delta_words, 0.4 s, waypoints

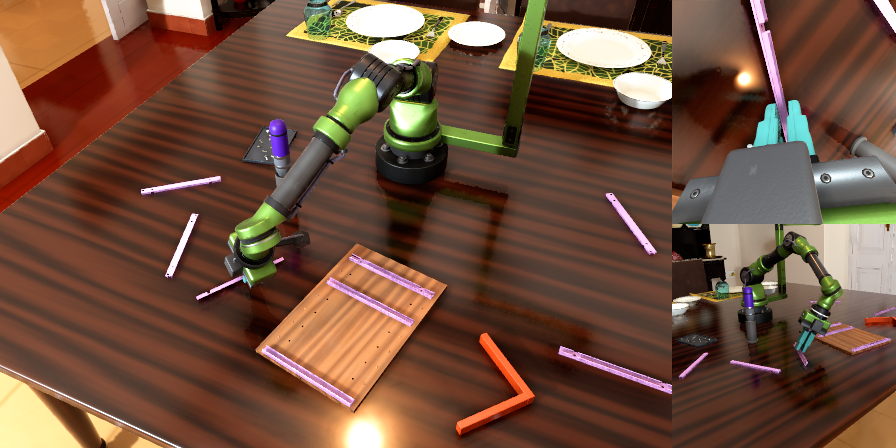R -205 796 739, -25 87 43, -45 -50 74, 11. Camera 819, -3 68 74, 100 4 0

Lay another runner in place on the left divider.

R right 6 up 9 tipnear 5 tipright 2 open 23
